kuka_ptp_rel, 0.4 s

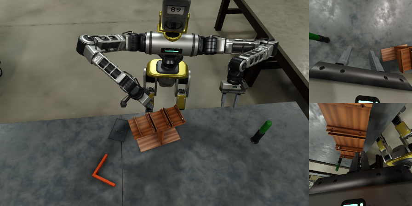R joints 122 43 -120 104 -42 62 91, 409 -100 1026, -14 47 -87, -75 -62 -22, 6. L joints 134 74 -115 127 -90 81 52, 408 291 1063, 42 0 -91, 0 -100 0, 50. Torso joints 396. Base. Camera 1067 -77 1880, -62 0 -78, -4 100 3

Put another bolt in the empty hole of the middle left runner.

R: PTP_REL {A1 -0.16, A2 -10.45, A3 -3.95, A4 -1.45, A5 3.98, A6 -4.71, A7 17.64}
R: GRIP(0.0)
L: PTP_REL {A1 0.05, A2 -0.10, A3 0.05, A4 -0.05, A5 0.09, A6 0.06, A7 0.03}
